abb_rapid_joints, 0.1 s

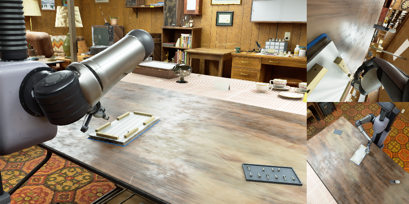R joints 114 3 51 120 19 62 -120, 459 124 51, 79 -20 -58, 24 97 0, 0, tips 15 34 90, 16 44 91, 6 36 59, -8 34 53. Torso joints 653. Base. Camera -302 -706 438, 76 59 -27, 62 -79 1
MoveAbsJ [114.0,2.9,51.0,119.6,19.2,62.3,-120.2], vmax, fine, tool0;
g_MoveTo 0.0;
Set_thumb [14.9,33.6,90.3];
Set_index [15.8,44.5,91.3];
Set_middle [5.6,36.4,59.0];
Set_ring [-8.1,33.8,52.7];
Set_torso [653.1];
Set_base [0.0,0.0,0.0];

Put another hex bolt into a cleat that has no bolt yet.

MoveAbsJ [116.3,6.0,55.4,119.2,31.5,53.2,-121.5], vmax, fine, tool0;
Set_thumb [15.3,34.7,90.2];
Set_index [15.7,44.1,90.5];
Set_middle [5.6,36.4,58.9];
Set_ring [-8.1,33.8,52.6];
Set_base [0.0,0.2,0.0];
